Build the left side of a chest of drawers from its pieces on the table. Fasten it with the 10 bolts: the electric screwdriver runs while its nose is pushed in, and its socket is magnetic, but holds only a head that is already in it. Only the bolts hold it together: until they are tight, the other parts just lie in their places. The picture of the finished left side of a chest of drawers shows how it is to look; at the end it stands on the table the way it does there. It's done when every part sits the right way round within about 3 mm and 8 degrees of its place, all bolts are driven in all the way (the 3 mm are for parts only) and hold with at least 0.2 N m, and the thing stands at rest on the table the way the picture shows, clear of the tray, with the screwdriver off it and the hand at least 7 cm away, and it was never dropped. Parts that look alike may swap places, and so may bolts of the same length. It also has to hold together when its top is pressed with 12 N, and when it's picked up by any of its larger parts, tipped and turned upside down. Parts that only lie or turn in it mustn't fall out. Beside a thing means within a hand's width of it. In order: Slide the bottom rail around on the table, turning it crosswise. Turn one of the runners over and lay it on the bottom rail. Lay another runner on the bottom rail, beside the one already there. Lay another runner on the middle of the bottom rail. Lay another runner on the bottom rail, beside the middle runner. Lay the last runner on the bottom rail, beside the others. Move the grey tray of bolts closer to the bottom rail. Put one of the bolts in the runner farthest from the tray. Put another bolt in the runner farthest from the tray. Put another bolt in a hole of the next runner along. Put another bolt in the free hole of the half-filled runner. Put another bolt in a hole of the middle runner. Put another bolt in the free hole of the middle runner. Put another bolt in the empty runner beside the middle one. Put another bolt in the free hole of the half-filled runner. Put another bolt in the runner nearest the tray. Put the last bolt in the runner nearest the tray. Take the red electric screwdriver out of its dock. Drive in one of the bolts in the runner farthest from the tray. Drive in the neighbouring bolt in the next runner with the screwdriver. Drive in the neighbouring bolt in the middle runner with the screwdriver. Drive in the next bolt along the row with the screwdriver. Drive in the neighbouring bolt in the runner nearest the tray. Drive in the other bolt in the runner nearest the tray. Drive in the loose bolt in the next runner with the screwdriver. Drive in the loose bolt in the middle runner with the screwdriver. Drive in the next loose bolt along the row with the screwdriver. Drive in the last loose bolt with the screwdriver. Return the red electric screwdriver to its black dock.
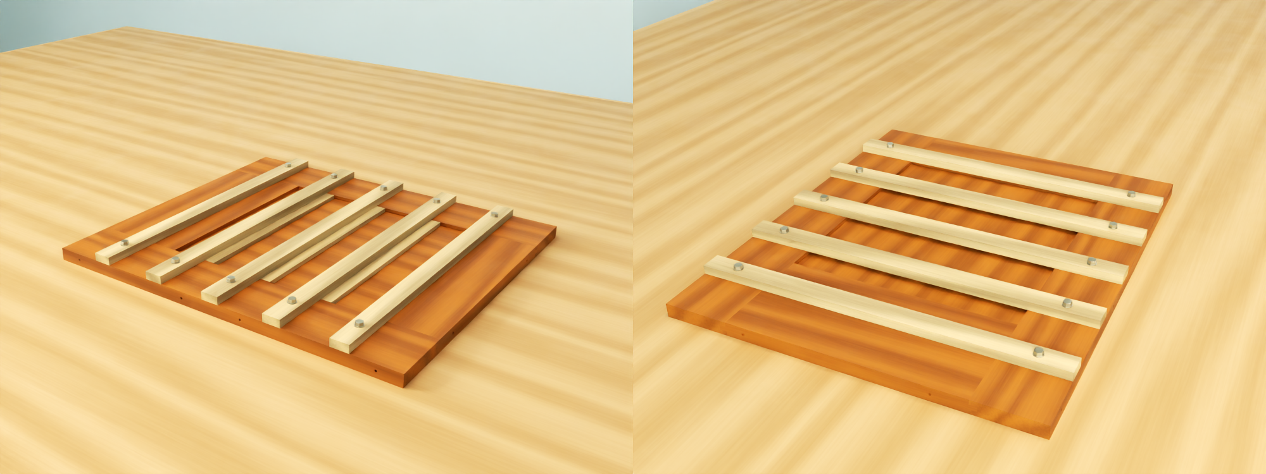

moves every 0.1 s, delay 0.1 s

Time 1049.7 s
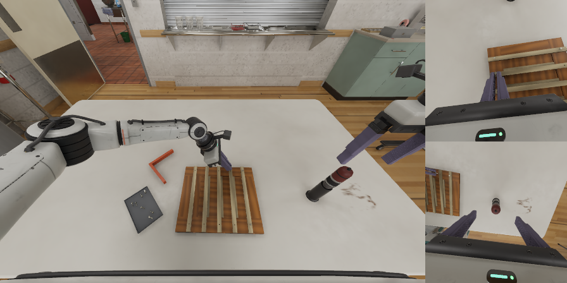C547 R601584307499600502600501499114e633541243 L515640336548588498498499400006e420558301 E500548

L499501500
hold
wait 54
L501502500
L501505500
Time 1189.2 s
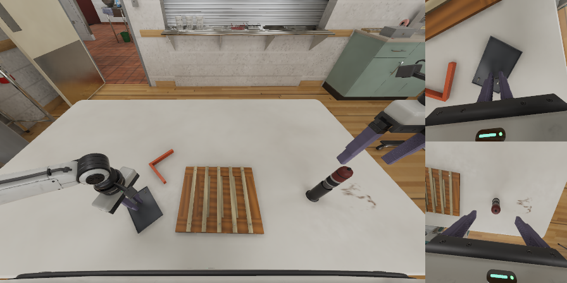C547 R601584307499600502600501499114e633542244 L424648299500600499463499407016e367556257 E500548

L500504499500511500500
L500503500
L500503500500501500500
hold
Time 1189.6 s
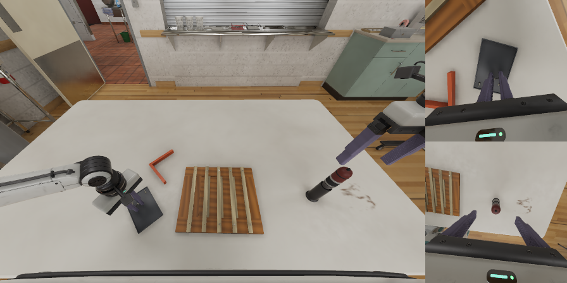C547 R601585307499600502600501499114e633542244 L424650298500600499454499411016e367556257 E500548

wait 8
L500500500500500500505
hold
hold
hold
hold
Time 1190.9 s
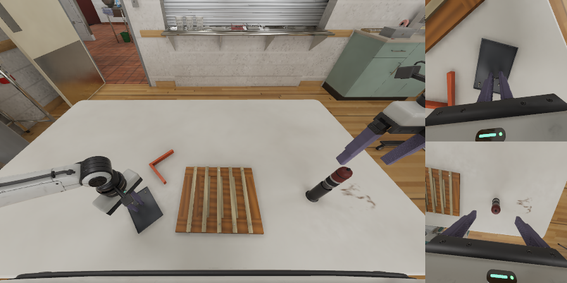C547 R601584307499600502600501499114e633542244 L424650299500600499454499411021e367556257 E500548

hold
hold
L500496500
L500492500500500500492
L500488500501497502500
